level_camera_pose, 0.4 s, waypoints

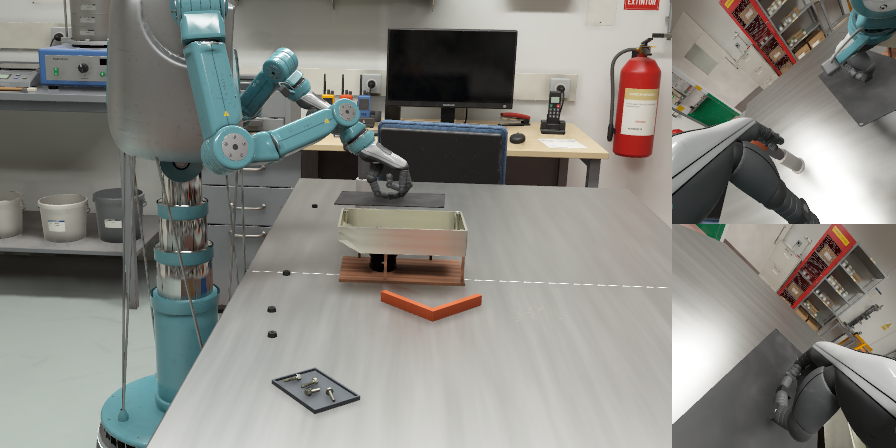R 133 464 1906, 7 100 -2, 99 -7 -13, 0, tips 18 36 107, 19 54 108, 6 45 63. L -25 381 2118, 0 100 0, -98 0 -18, 96, tips 15 12 123, 21 -106 124, 4 -106 125. Base. Camera 1323, 0 26 96, 100 -2 0
R533616727507600498599493487000t500500500i500500500m500500500 L494595779500600500402500482096t500500500i500500500m500500500 B500500500

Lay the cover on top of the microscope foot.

R526598705507600497599493490000t502515491i503485490m500499500
